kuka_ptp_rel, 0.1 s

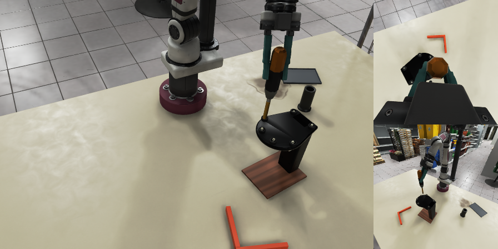R joints -18 0 99 -44 73 32, 399 42 368, 44 -22 -87, -46 -89 0, 30. Camera 937 -445 871, -65 32 -69, 42 91 2

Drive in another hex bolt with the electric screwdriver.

PTP_REL {A1 0.74, A2 0.54, A3 -0.80, A4 0.34, A5 -0.06, A6 -0.86}
GRIP(0.1)
